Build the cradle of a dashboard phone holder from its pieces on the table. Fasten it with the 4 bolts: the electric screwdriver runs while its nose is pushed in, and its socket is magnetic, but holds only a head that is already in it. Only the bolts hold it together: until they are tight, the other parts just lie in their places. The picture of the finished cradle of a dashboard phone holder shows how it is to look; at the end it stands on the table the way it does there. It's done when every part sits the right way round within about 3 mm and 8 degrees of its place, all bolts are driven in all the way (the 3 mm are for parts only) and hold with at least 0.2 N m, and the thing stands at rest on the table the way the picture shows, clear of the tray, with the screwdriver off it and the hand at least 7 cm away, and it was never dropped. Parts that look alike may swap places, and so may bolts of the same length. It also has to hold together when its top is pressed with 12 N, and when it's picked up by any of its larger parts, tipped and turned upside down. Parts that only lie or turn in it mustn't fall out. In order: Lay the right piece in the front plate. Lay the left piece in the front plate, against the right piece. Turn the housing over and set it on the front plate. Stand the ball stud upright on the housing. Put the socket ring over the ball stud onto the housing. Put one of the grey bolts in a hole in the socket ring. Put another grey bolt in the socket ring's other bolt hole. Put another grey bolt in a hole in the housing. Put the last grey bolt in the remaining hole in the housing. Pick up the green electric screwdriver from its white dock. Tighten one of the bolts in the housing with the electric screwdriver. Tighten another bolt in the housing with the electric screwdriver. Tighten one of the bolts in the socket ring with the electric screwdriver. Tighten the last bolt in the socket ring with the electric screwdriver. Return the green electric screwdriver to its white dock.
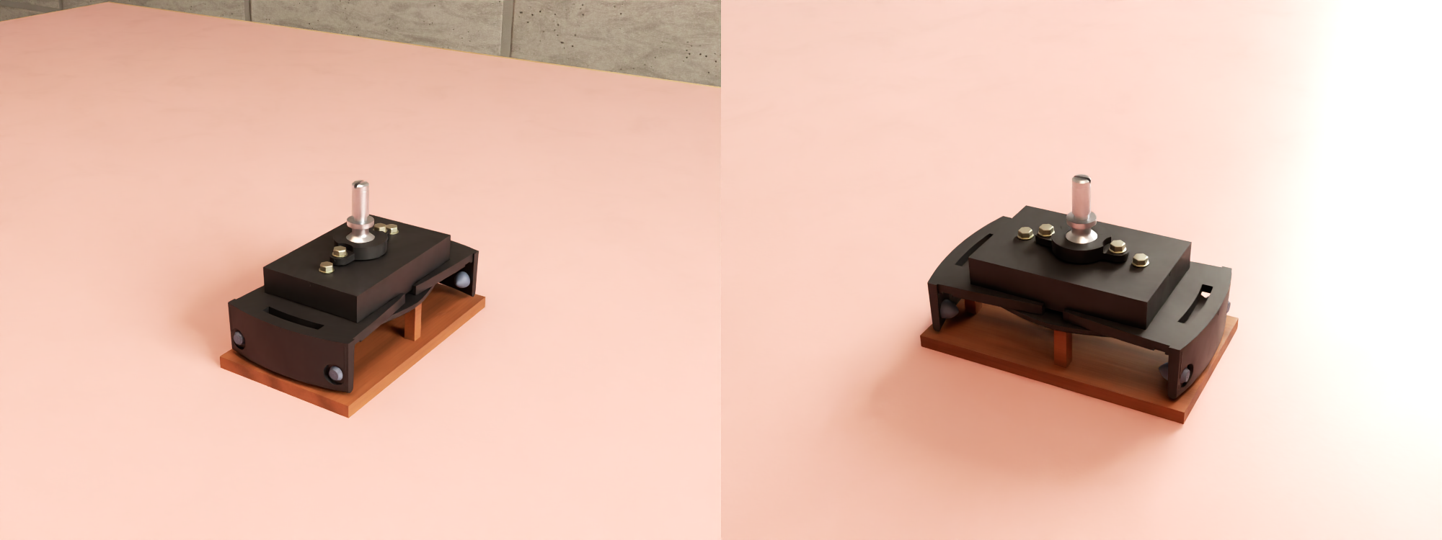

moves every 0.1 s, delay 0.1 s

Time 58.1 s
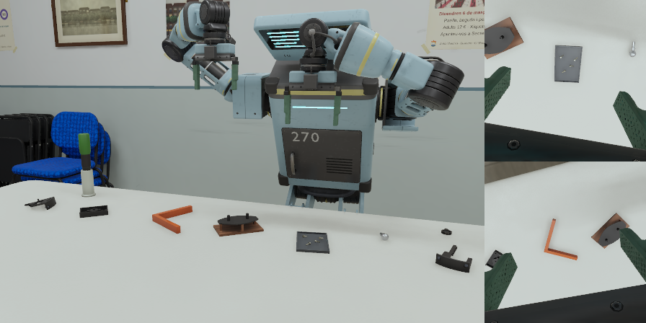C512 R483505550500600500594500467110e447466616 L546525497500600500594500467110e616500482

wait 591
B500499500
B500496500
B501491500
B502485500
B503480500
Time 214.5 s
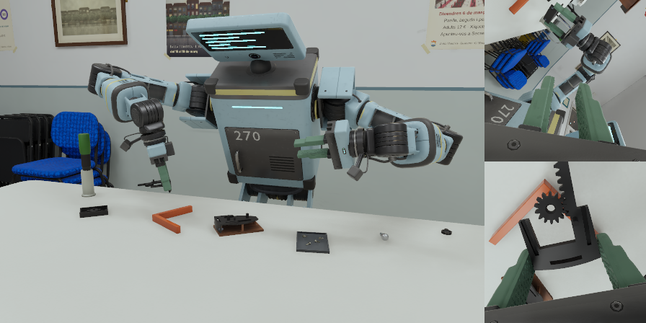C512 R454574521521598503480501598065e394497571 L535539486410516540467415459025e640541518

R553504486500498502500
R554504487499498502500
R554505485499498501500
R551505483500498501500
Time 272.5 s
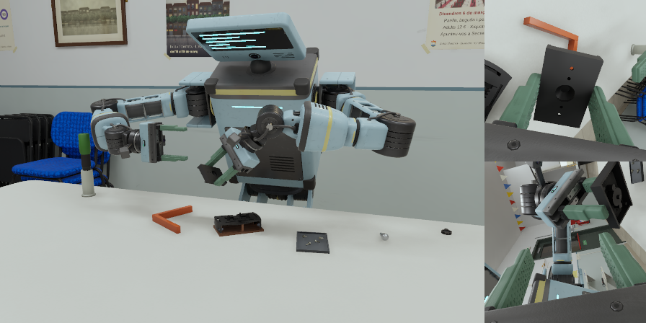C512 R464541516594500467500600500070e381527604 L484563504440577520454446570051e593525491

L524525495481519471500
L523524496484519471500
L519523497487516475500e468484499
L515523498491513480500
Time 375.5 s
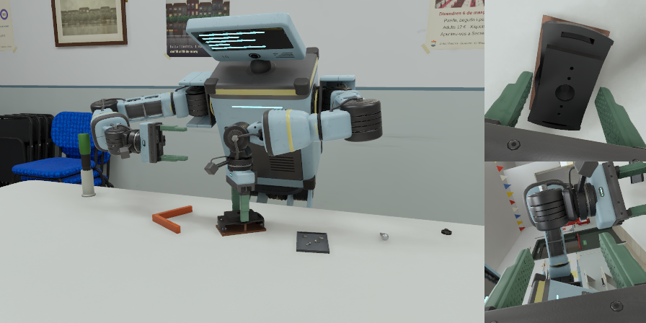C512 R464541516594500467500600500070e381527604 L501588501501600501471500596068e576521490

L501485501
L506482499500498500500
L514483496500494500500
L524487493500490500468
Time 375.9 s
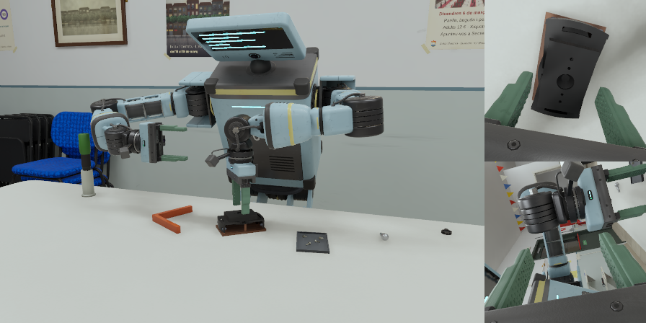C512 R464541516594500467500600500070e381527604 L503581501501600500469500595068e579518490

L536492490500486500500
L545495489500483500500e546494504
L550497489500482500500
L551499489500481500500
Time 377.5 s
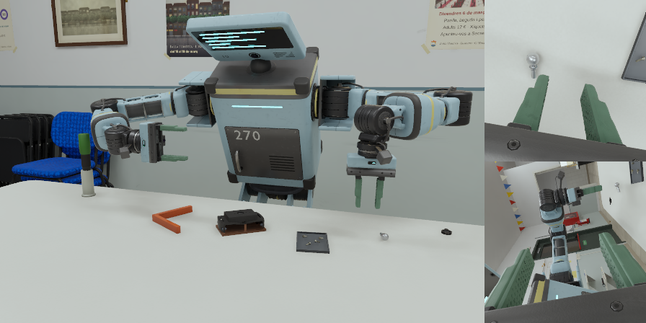C512 R464541516594500467500600500070e381527604 L585576481499600500401499515036e651516525

L518514495500494500500
L509514498499497499500
L503511498
L500507499500500500500
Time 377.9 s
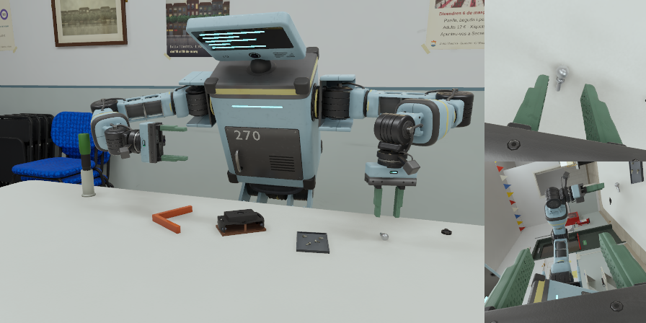C512 R464541516594500467500600500070e381527604 L592582479500600500400500507036e652517527

hold
hold
hold
L500500500
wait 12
L500504502
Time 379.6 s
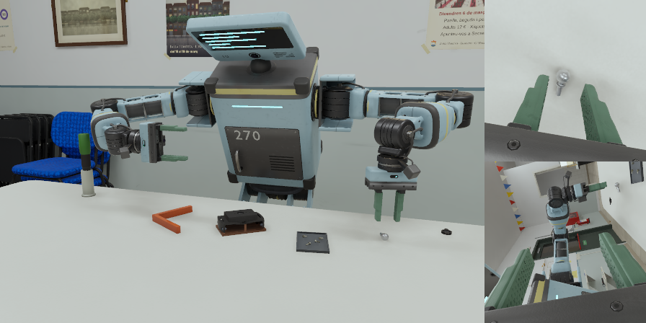C512 R464541516594500467500600500070e381527604 L592583479500600500400500507036e652518527

L500509503
L499515504
L498520504
L499521502
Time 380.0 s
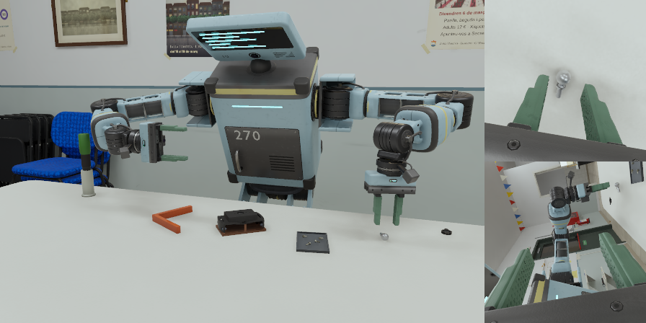C512 R464541516594500467500600500070e381527604 L592588480500600500400500507036e652519527

L500520501e498501496
L501515500
L501508499
L500504500
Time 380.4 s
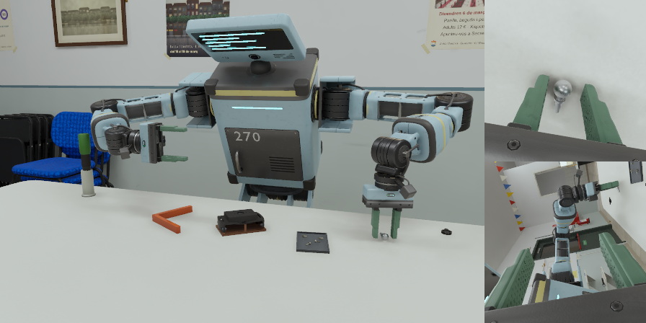C512 R464541516594500467500600500070e381528604 L592596481500600500400500507036e651520526

hold
hold
hold
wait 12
L500500500500500500471
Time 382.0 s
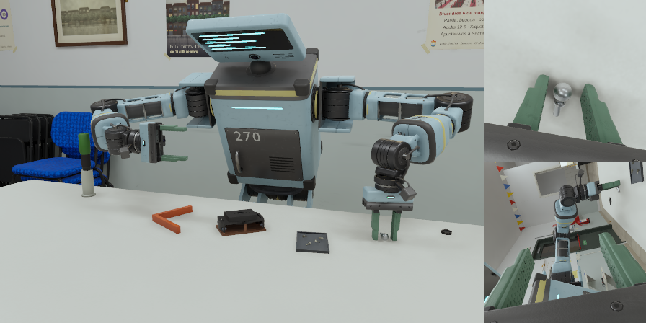C512 R464541516594500467500600500070e381528604 L592596481500600500400500507036e651520525

hold
hold
hold
hold
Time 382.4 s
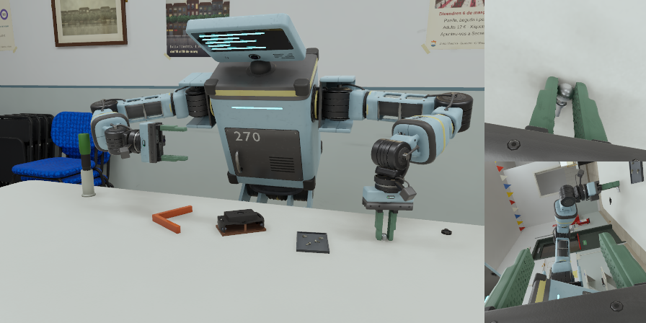C512 R464541516594500467500600500070e381528604 L592596481500600500400500507017e651520525

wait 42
R501500500500500501460
R504500499497500503460 L501497501
R508501497494499507462 L501493501
R515502494490498514500 L501486500
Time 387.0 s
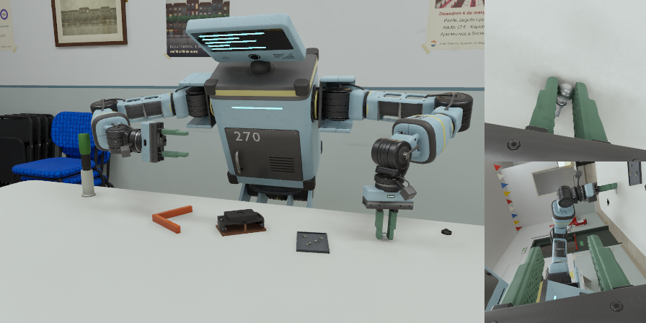C512 R466541516595504468495600496033e381527602 L592595481500600500400500507017e652519526

R522502492485498520500 L500481499
R527503490481496524500 L494478500501497502500
R530504489480493527500e507472467 L486477502503493506500
R531503487479491528500 L474479504506487511500
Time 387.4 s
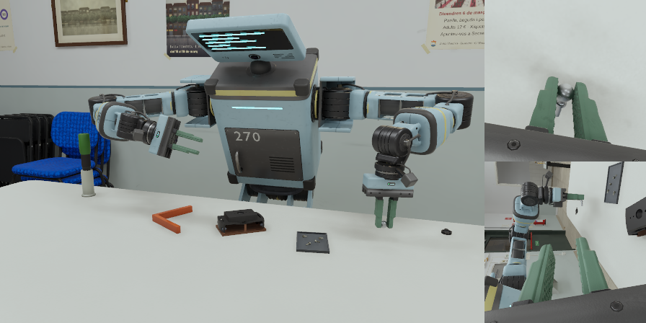C512 R477542511591528470462587469024e383519591 L589585481495600502400495502017e652517527

R531503487479489528500 L461482506509481516500
R531505487481487528500 L451486508513476520500
R530504485482485528500 L445487508516474522500
R529504485483484527500e534459458 L445489509518474521500
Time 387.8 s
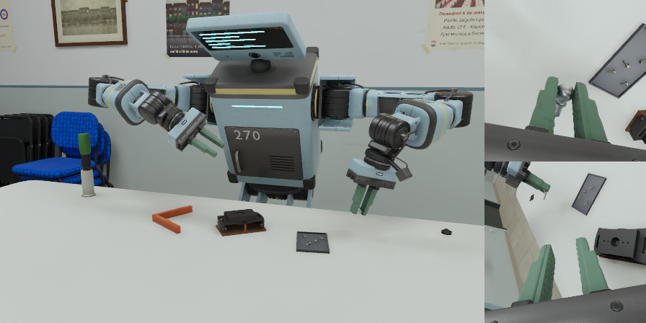C512 R491544505578556474442552437024e392503572 L569579485466593513410472466017e649517523

R529502486485482525500 L446489509520475520500
R528502486486480525500 L445488508523477520500
R528502487487479524500 L443487507525478520500e486508485
R526505489490481521500 L442486508527480519500
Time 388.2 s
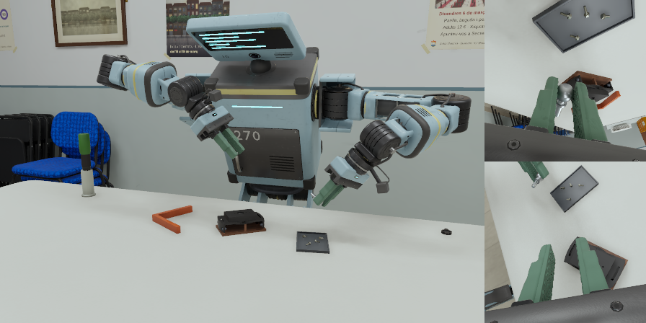C512 R503545499559578481453514413024e410489555 L545573489434572524439469427017e644521517

R521507491493485516500 L444485509529482518500
R515512493496490510500 L450486508528485516500e483515485
R511513494498495505500 L458486506524488514500
R507511496 L470490504517492510500
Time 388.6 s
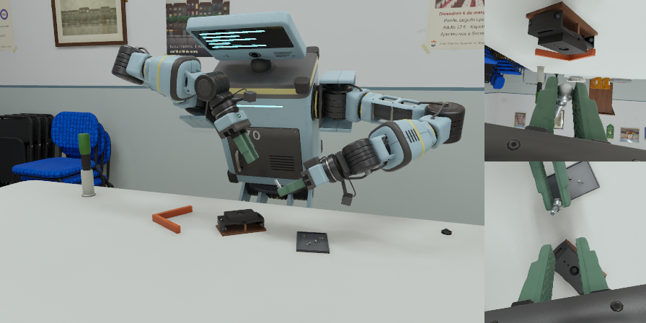C512 R511550495548586484467501406024e422487547 L523567492414542530463492407017e636527510

R505506498 L482495503511495506500e493516497
R503503500500500500500e504498499 L492498502505498503500
hold
L500499500500500500500
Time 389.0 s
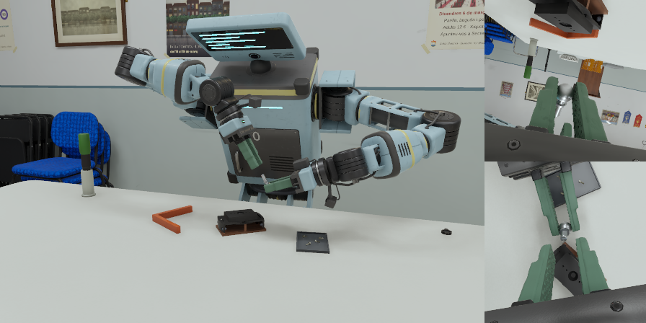C512 R512552495547587484467500406024e424487546 L518565493411534530468500405017e635531510

hold
hold
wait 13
R502502500499501500500
R504505500497501501500
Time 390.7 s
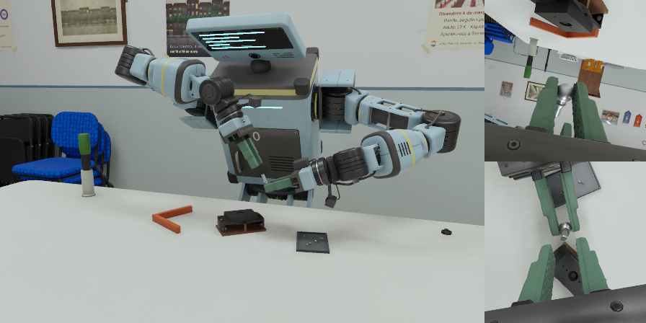C512 R512552495547586483467500406024e424487546 L518565493411534530468500405017e635531509

R508509500497502502500
R509511499497502501500
R508512498498501501500
R506512498
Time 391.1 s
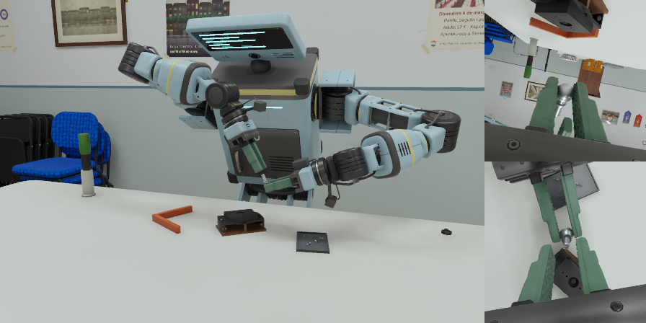C512 R516557494545587478464495407024e428485545 L518565493411534530468500405017e635531509

R504509498
R502505498
R501502499
hold
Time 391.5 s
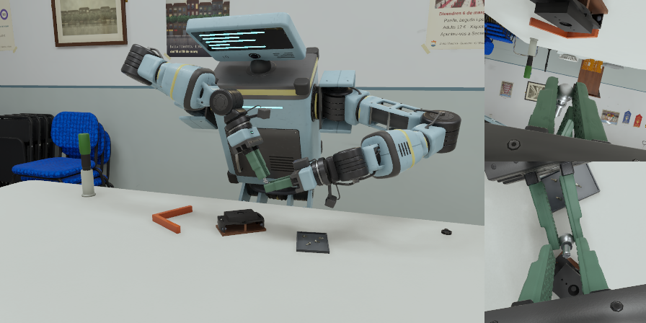C512 R517559494545587478464495407024e430487543 L518565493411534530468500405017e635531509

hold
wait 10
R500500500500500500476
hold
hold
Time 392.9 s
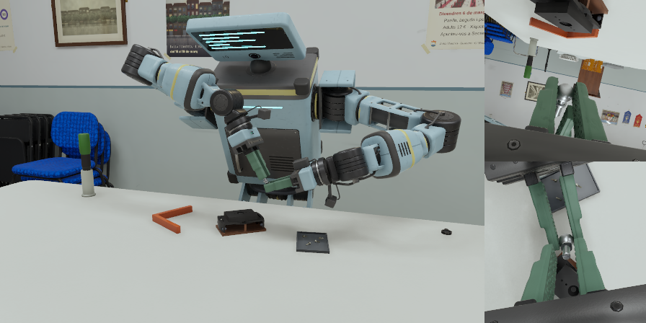C512 R517559494545587478464495407007e430487543 L518565493411534531468500405017e635531509

hold
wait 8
L500500500500500500519
hold
hold
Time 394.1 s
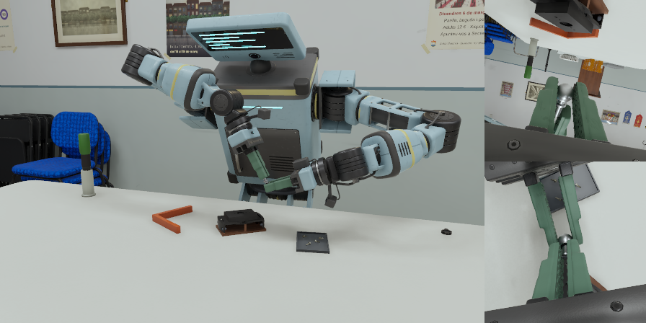C512 R517559494545587478464495407007e430487543 L518565493411534530468500405030e635531510

hold
hold
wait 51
R499499500 L503499499
R498498501 L507498497
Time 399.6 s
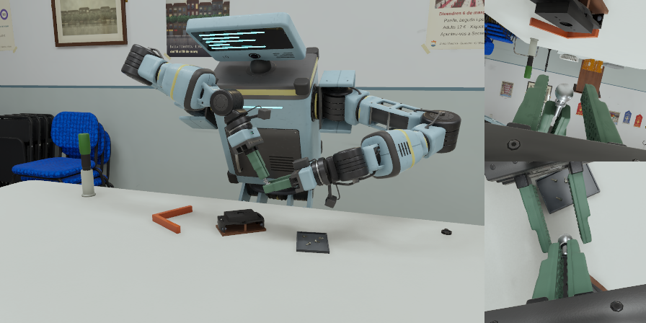C512 R517559494545587478464495407007e430487543 L518565493411534530467500405036e635531510

R497496502 L513495495
R495494503501501500500 L519492494
R493496504504505502500 L522492493
R491501504507510505500 L524493493
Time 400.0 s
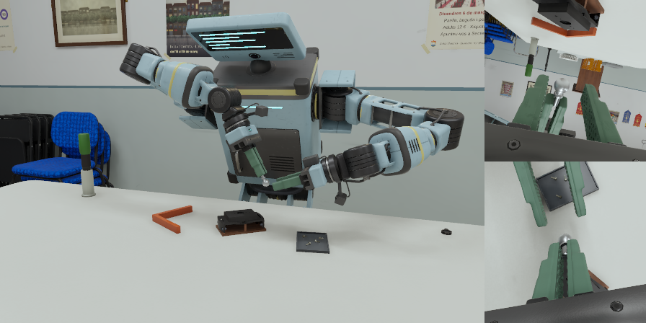C512 R515557495543588479461497408007e428485545 L526562490411534530468500405036e639529513

R487508506512516509500 L525495493
R483512507515523512500e522483499 L524496493
R482516508516527515500 L518498495
R482517509516529517500 L513500496e505495505
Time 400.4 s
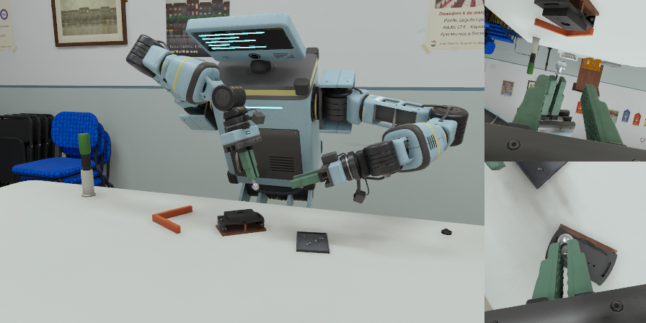C512 R508562498522597488433506426007e437479544 L536561487411534530468500405036e644528518

R484518508513526515500 L506501498
R487519506509520512500 L502500499
R491520503505513508500
R495517500502507505500
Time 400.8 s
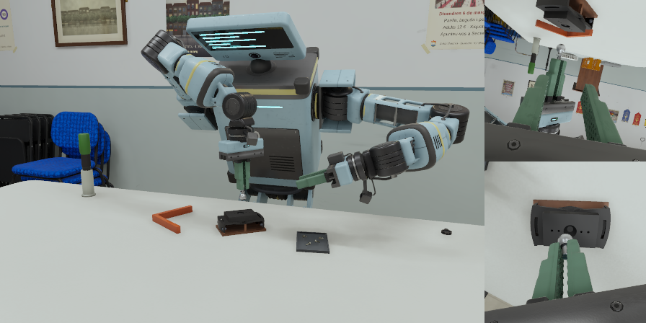C512 R502571501502600499413501451007e447478541 L538561487411534531468500405036e645527518

R497513500
R499508501
R500504501
hold
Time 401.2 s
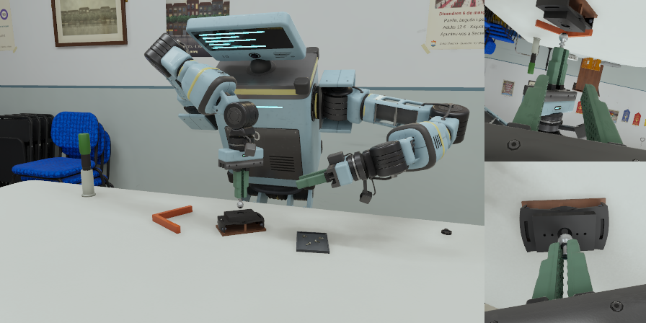C512 R501575501499600500412499453007e448480540 L538561487411534530468500405036e645527518

R500500500
hold
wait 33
R500502500
R501505500500501500500
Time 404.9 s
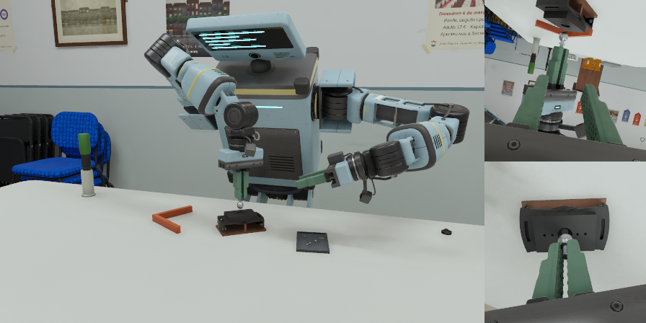C512 R501575501500600500412499453007e448480540 L538561487411534530468500405036e645527518

R501508500
R500509500499501499500
R500508500
R500506500
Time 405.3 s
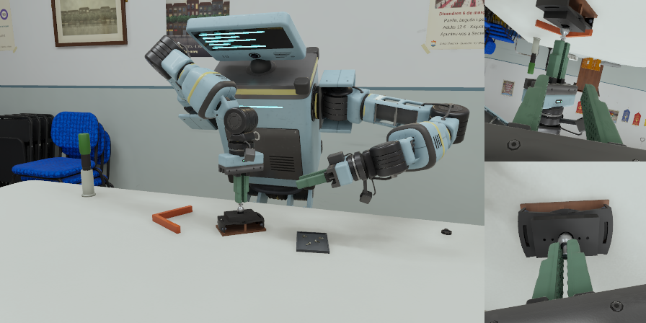C512 R501578501500600499411500454007e449482539 L538561487411534530468500405036e645527518

hold
R500501500
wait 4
R500501500
hold
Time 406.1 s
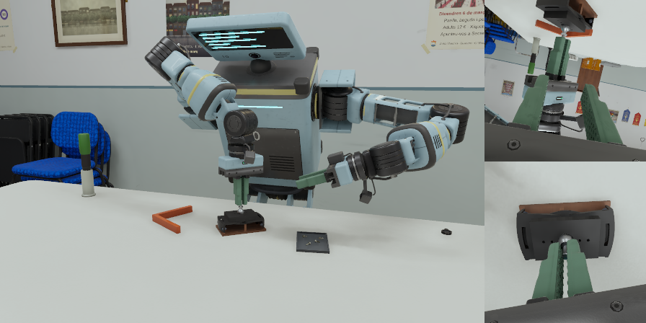C512 R501579501500600499411500454007e449482539 L538561487411534530468500405036e645527518

R500501501
R500502501
R499502500
R499502500
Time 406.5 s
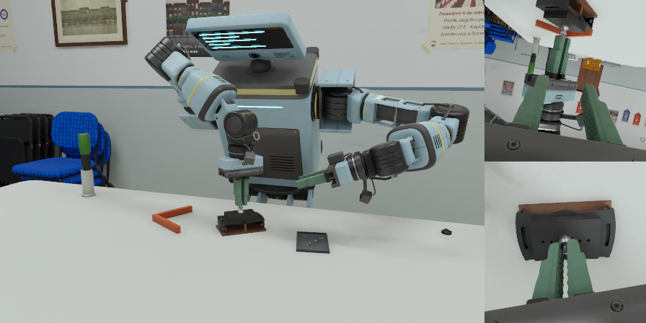C512 R501580501500600499411500454007e449483539 L538561487411534530468500405036e645527518

R500502500
R500500500
hold
hold
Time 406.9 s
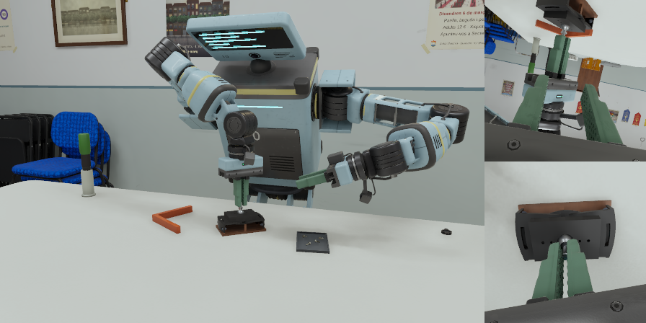C512 R501580501500600499411500454007e449483539 L538561487411534530468500405036e645527518

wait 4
R500500500500500500516
hold
hold
hold
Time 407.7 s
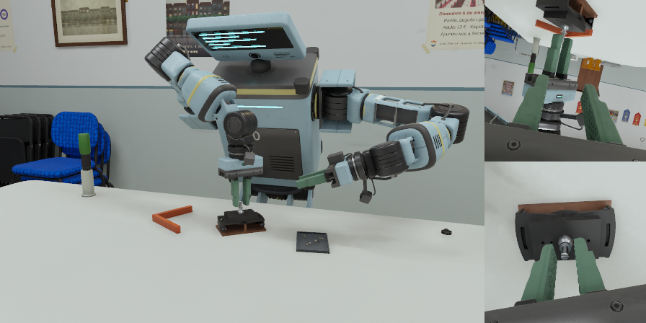C512 R501580501500600499411500454023e449483539 L538561487411534530468500405036e645527518

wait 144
R500499500 L502500500500500499522
R500497499 L508502500499500497500
R500492499 L518504502497500494500
R500486500 L530505504496500490500
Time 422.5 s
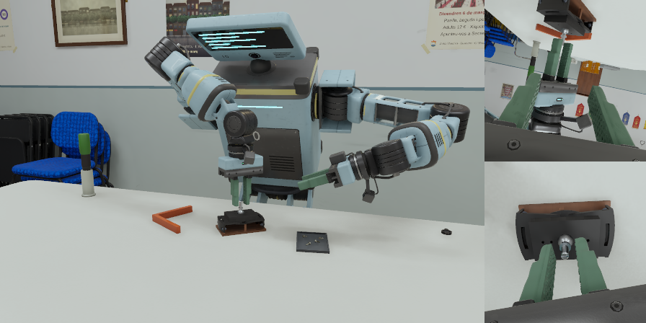C512 R501579501500600499411500454023e448482539 L542562487413539530468499405058e647525520

R498482501 L540507505494501487500
R493481503 L549510504493501484500
R483483507e478495508 L554512504493501481500
R471489511e466499511 L557511503492501481500
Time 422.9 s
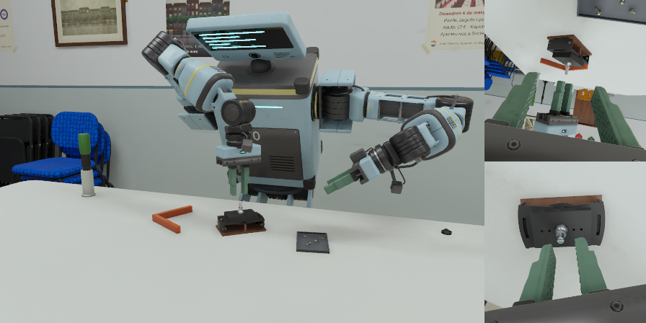C512 R498571502500600499411500454023e443478542 L563566489425561525467498406058e655520531

R462495514e457505513 L558510503492502481500
R457499516 L558508503493502481500
R454500517e455505521 L559508502493502481500
R454500516e454511523 L557510502493502481500
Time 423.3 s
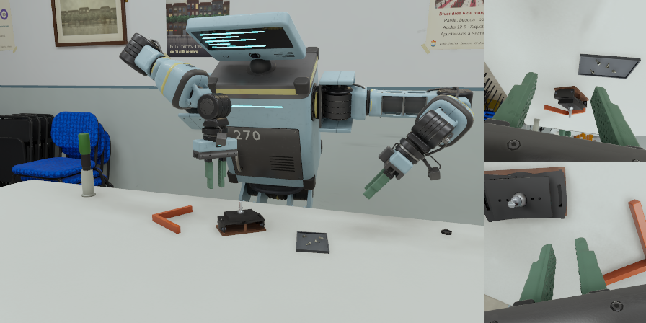C512 R477569510501600498411500454023e423480550 L592570490449584517463496407058e661515543

R455500515e457513525 L556510502493501481500
R458500514e461515526 L557509502493502481500
R465500512 L560507502493502480500
R477500509 L560505502493502481500e505496523
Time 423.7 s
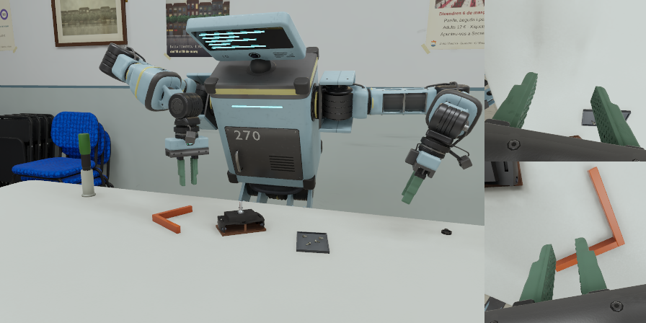C512 R461569515501600498411500454023e406485562 L614573490472596509461497408058e664512554

R487501506 L558506502493502482500
R495501502 L550510502494502484500
L538514502496501487500
L525517502498501491500
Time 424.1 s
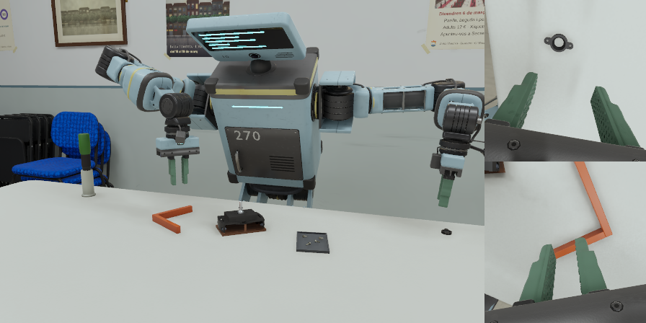C512 R458569517501600499411500454023e403486564 L636578491495600501458499409058e665509562

R500500500 L514516501498500495500
L506513500499500498500
L501508500
L500504500
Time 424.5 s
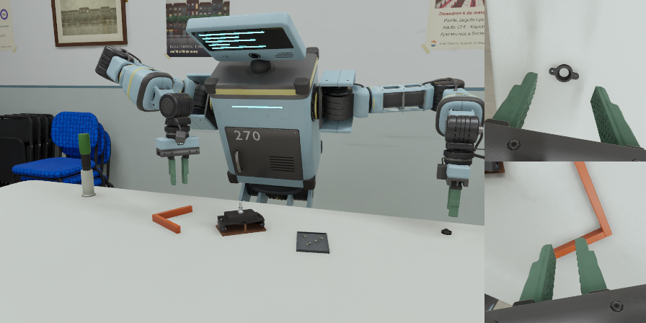C512 R458569517500600499411500454023e403486564 L640583492500600499458499409058e665509562

hold
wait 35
L499502500
L498506500
L497512501
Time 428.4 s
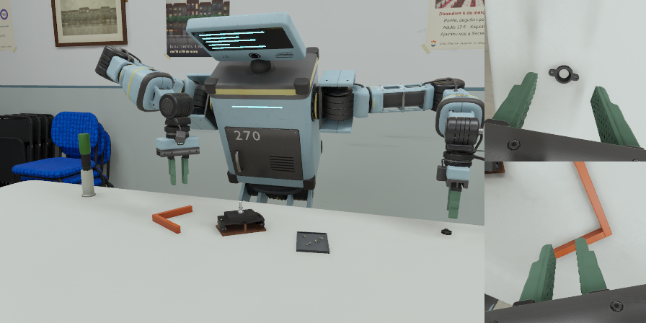C512 R458569517500600499411500454023e403486564 L640584492500600499458499409058e665509562

L497518501500500499500
L497521501
L498521501
L500517500
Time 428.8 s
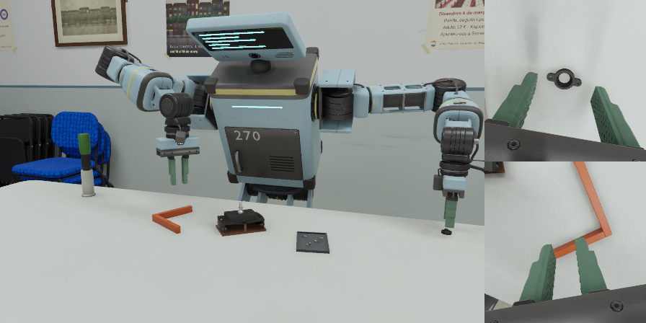C512 R458569517500600499411500454023e403486564 L638592492501600500458500409058e665510559

L500511500
L500506500
hold
hold
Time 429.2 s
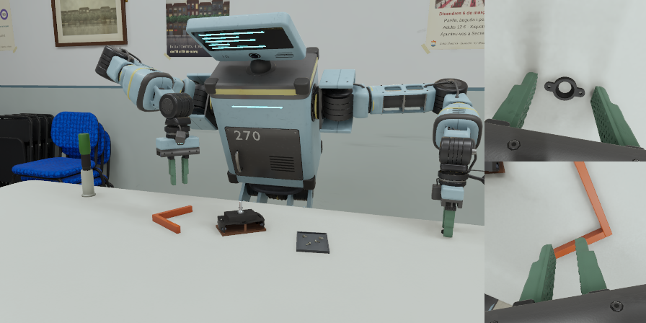C512 R458569517500600499411500454023e403486564 L638597492501600499458500409058e665510558

hold
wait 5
L500500500501500500468
hold
hold
